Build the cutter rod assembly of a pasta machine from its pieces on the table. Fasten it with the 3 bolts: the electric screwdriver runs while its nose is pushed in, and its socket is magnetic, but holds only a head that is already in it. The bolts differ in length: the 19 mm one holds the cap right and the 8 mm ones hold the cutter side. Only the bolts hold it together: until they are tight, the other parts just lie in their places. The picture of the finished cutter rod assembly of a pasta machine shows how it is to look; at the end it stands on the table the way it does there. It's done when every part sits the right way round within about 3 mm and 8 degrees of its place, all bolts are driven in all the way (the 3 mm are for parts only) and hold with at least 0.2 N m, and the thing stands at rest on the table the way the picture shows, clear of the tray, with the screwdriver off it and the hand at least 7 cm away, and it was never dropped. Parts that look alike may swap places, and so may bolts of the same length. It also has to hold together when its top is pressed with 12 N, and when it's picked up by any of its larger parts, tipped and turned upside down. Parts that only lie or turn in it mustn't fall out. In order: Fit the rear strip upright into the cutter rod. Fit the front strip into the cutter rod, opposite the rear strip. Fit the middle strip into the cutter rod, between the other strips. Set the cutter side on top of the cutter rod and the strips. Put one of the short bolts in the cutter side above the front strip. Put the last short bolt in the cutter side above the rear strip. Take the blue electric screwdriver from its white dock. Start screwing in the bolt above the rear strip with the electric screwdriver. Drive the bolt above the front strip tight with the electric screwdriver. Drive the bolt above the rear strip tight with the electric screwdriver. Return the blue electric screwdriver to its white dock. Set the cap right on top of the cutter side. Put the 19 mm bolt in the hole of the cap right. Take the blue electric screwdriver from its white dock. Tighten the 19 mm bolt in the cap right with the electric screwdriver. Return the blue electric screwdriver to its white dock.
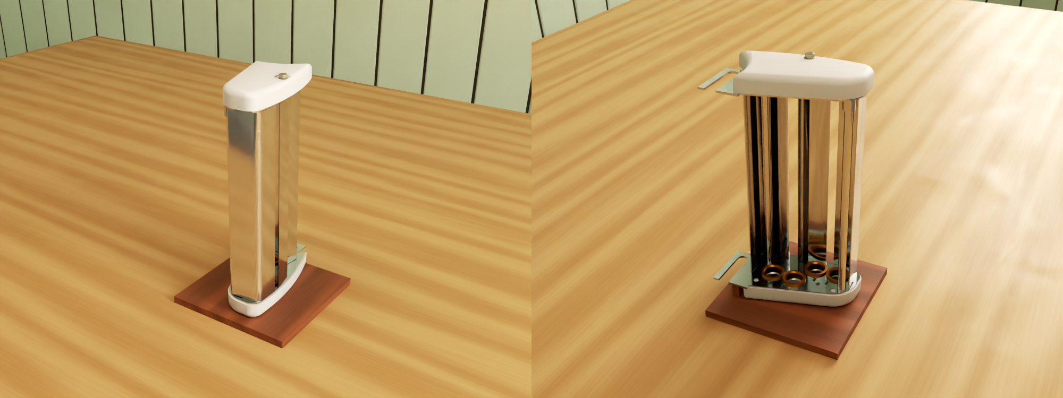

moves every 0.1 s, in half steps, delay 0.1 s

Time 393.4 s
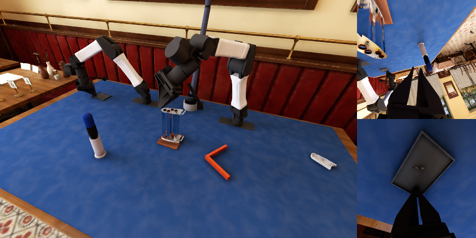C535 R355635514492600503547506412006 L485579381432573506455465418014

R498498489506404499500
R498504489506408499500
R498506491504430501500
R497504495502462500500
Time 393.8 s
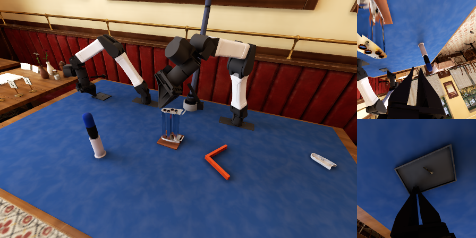C535 R355635513492600502588508453006 L485578381432573506455465418014

R498500498
hold
hold
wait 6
R498500500500498502514
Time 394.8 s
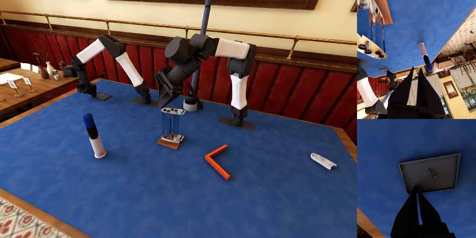C535 R355635512492600502592508462006 L485579381432573506455465418014

R498500500500498502506
hold
hold
hold
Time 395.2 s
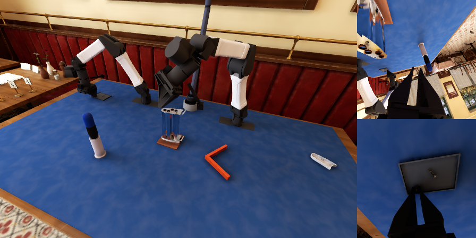C535 R355635512492600502592508462012 L485579381432573506455465418014

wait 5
R502490500500508500503
R509476504500524500500
R522470504500552500500
R534480505500584502500
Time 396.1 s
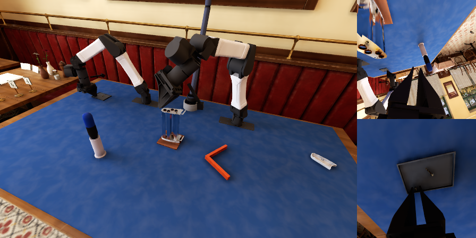C535 R356632513493600503586508449015 L485579381432573506455465418014

R538490502499608504500
R535496497499620504500
R530500492499620506500
R523500488501620506500
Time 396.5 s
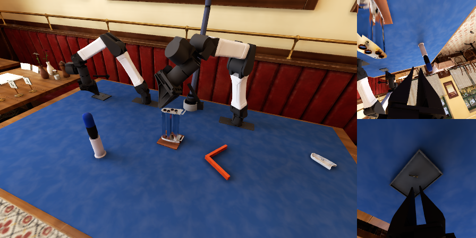C535 R363631512494600507531509405015 L485579381432573506455465418014

R515500485500620508500
R507500485502622511500
R499500487502622511500
R489500492501622513500
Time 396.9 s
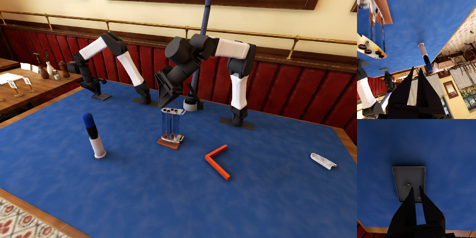C535 R364632510495599512456509411015 L485579381432573506455465418014

R484500497501620513500
R479502504503622515500
R473502511505620515500
R470500518505620517500
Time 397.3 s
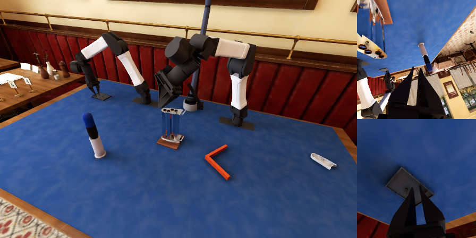C535 R360632510497599516405503468015 L485579381432573506455465418014

R471498523505612517500
R474498525503594515500
R481500523504568511500
R491500514503536507500
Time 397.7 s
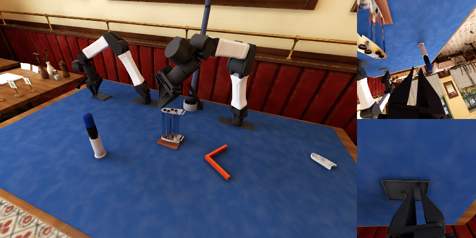C535 R355632514499598520404493528015 L485579381432573506455465418014

R499500506
hold
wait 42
R499508504500508502500
R499518504500516502500
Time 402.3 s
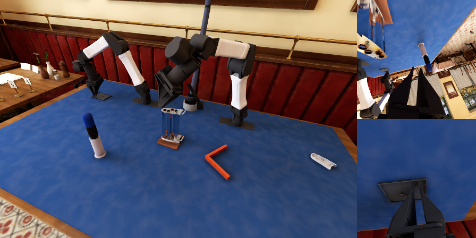C535 R355632514499598520406492534015 L485579381432573506455465418014

R503520505500516500500
R507514504500510498500
R508508502
R504504501500502498500
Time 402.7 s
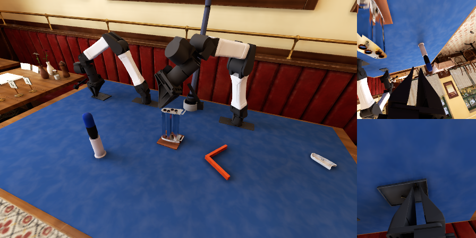C535 R356635515501598520409492541015 L485579381432573506455465418014

hold
R502504502
hold
R504504503500500498500
R506506501501500496500
R508506502
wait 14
R508506502501500496495
hold
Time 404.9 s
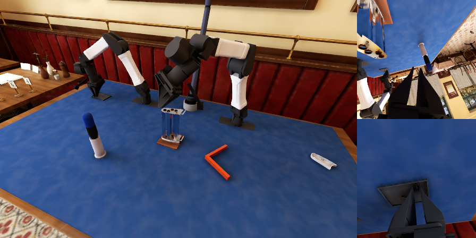C535 R356635515501598520409493541015 L485579381432573506455465418014

R508506502499500496497
hold
R508506502501500496497
hold
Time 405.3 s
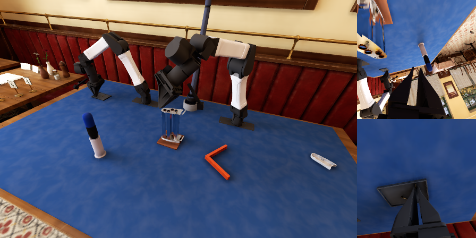C535 R356635515501598519409493541006 L485579381432573506455465418014

hold
R510506502501500494505
hold
hold
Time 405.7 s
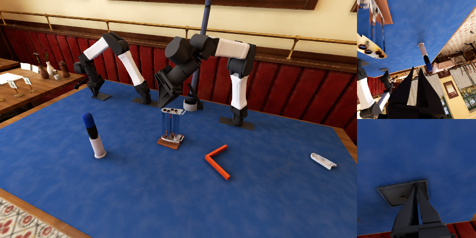C535 R356635515501598519409493541006 L485579381432573506455465418014

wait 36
R508504500501498496500
R507490493502494498500
R508472483502488498500
R508454459504476501500
R509440435507464506500
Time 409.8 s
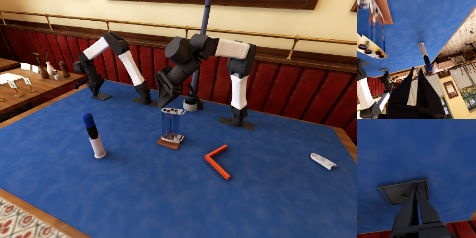C535 R356632513500598520407493537006 L485579381432573506455465418014

R515436415509454508500
R521438406511448508500
R532442403511444508500
R541442402511440508500
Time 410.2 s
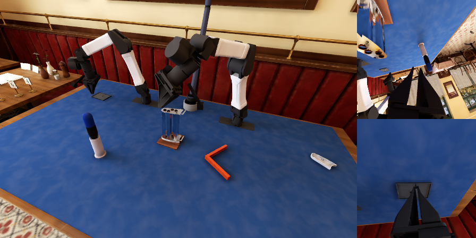C535 R359621497488597523401486508006 L485579381432573506455465418014

R550446406510440510500
R558450408512438511500
R566454409512436513500
R567456412511434515500
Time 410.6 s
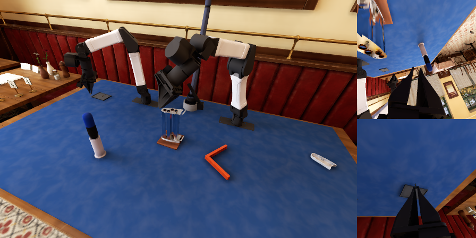C535 R368611479472594522407480469006 L485579381432573506455465418014

R574456417511432517500
R579458424512430519500
R586462432512428521500
R591466437512428521500
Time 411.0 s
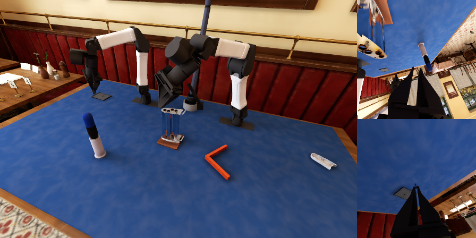C535 R382603463455589512432475431006 L485579381432573506455465418014

R589470445512426523500
R586474450511426527500
R579480453510426531500
R577482453510426533500
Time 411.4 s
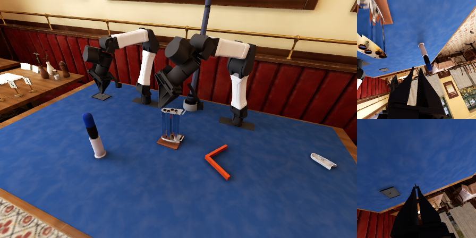C535 R399598453442581493474474407006 L485579381432573506455465418014

R574480450507428534500
R572478447505430536500
R571478441500430539500
R575476434498430540500
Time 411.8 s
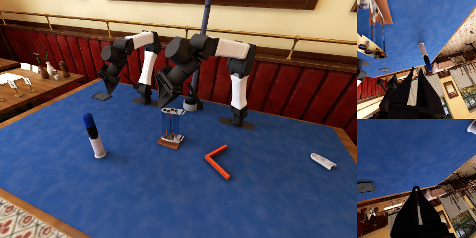C535 R413594443435568468524478405006 L485579381432573506455465418014

R580472427493434542500
R588468422492440541500
R592466421488446538500
R594468421485454534500
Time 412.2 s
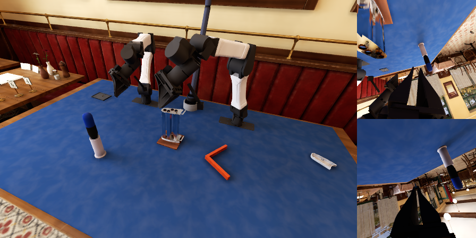C535 R429589430438550439564486424006 L485579381432573506455465418014

R597472426482460529500
R604474432481466525500
R610476443479472522500
R614478452480474518500
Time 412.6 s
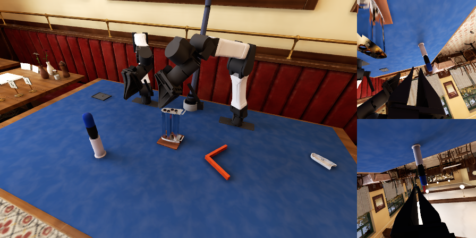C535 R447584417449531420582492444006 L485579381432573506455465418014

R619484465480476516500
R623488478481478512500
R622494491482480510500
R618500500482480507500
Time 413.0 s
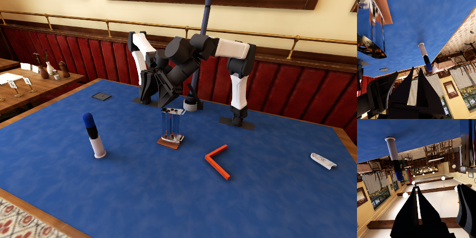C535 R469581410459516410590494458006 L485579381432573506455465418014

R599506506485484505500
R576510508489488504500
R549516502493492503500
R530520494496494501500
